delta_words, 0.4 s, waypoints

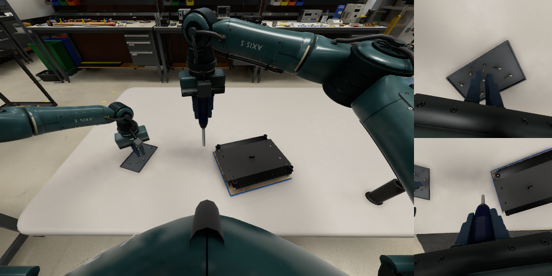R -12 262 367, 0 100 0, 99 0 17, 29. L -289 496 405, 0 100 0, -89 0 -46, 10. Base. Head 0 45. Camera 1294, 0 71 71, 100 0 0

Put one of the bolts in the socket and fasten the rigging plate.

R up 1 close 28 L right 1 down 9 near 1 tipaway 0 B500500500 E501500
